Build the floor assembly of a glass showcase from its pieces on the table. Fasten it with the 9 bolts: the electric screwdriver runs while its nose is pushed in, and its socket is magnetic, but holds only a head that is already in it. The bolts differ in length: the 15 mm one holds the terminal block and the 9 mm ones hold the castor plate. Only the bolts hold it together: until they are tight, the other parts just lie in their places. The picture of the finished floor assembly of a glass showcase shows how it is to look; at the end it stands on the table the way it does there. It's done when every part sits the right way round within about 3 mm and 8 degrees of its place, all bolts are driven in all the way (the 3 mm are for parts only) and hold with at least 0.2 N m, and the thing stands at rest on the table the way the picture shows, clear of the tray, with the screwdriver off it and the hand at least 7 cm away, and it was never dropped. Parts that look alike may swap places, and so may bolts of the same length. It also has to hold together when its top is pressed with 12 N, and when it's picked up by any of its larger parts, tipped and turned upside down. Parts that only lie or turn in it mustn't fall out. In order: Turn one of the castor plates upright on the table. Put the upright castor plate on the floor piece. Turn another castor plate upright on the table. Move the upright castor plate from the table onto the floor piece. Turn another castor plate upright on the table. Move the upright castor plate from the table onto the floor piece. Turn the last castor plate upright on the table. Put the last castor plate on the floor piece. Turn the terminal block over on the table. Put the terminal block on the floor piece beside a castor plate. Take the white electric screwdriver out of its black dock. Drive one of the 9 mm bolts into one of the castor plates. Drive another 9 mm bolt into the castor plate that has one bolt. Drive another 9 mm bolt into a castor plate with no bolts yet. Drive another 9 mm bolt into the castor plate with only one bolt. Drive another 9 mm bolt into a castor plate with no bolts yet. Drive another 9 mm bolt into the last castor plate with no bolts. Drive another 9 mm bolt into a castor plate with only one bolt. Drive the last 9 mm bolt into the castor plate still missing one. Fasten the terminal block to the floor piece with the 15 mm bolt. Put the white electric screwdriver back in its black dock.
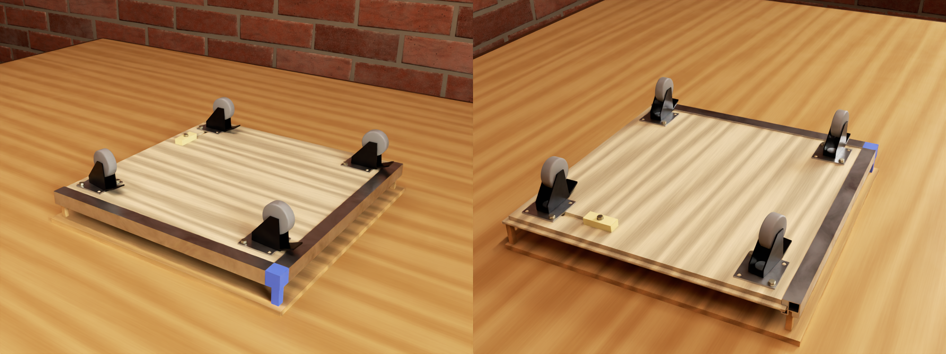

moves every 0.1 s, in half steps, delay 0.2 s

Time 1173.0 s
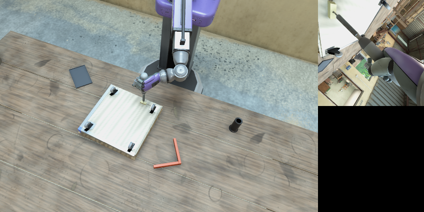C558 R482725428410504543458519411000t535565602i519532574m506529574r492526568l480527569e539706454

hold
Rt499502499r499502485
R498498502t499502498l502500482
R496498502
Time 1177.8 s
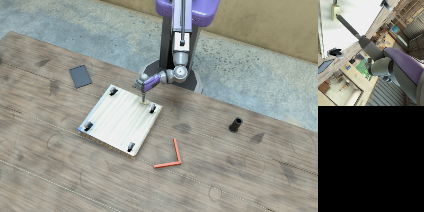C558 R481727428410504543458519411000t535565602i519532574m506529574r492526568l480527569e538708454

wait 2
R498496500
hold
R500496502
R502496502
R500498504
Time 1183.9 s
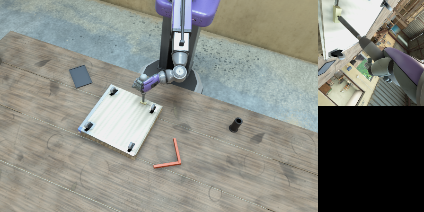C558 R481729429410506543458519411000t535566601i519532575m506529574r492526568l480527569e538708455

hold
hold
R498504500
hold
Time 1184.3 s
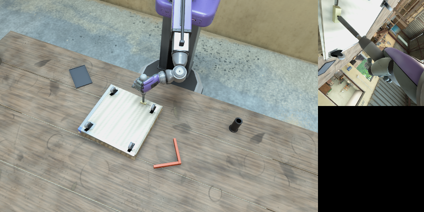C558 R481729428410506543458519411000t535565602i519532575m506529574r492526568l480527569e538708455

Rt499502499
hold
Rr500503485
hold
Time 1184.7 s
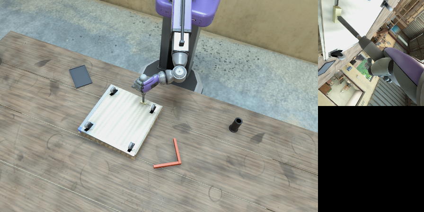C558 R481729428410506543458519411000t535565602i519532575m506529574r492526568l480527569e538708454

hold
R500502500
hold
hold
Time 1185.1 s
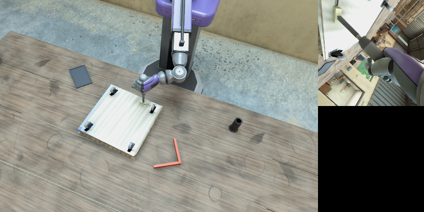C558 R481729428410506543458519411000t535565602i519532575m506529574r492526568l480527569e538708454

hold
R500500502l503500482
R504494502
hold
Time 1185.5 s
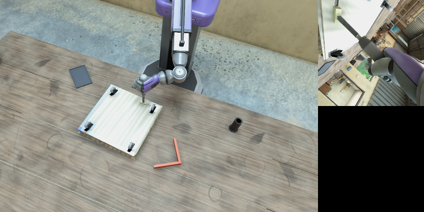C558 R481729428410506543458519411000t535565602i519532575m506529574r492526568l480527569e538708454

hold
R500498500
hold
Rt498502499
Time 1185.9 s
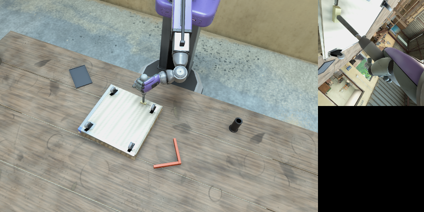C558 R482728428410505543458519411000t535565602i519532575m506529574r492526568l480527569e539708454

hold
hold
Rl502500483
Rt498502499
hold
hold
Rt498502499
Rl503500483
hold
hold
hold
hold
Rt497502498l502500483
hold
hold
hold
hold
Rt498501500
hold
Rt499501500
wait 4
Rt499502500
hold
hold
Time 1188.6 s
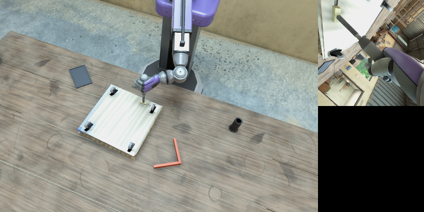C558 R482728428410504543458519411000t535565602i518532574m506529574r492526568l480527569e539708454

hold
R498502502
R498508502
Rt499502498
R498506502
hold
R500504500
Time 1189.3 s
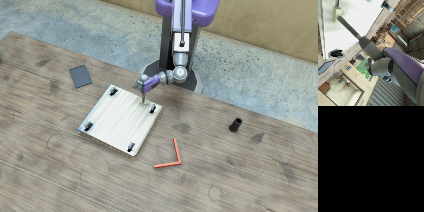C558 R482729428410505543458519411000t535565602i518532574m506529574r492526568l480527569e538709454

hold
R500504500
hold
hold
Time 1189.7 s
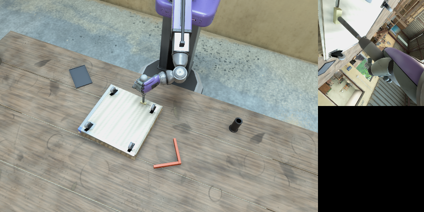C558 R482729428410505543458519411000t535565601i518532574m506529574r492526568l480527569e538709454

R500504502
hold
R498504500
Rt499501500
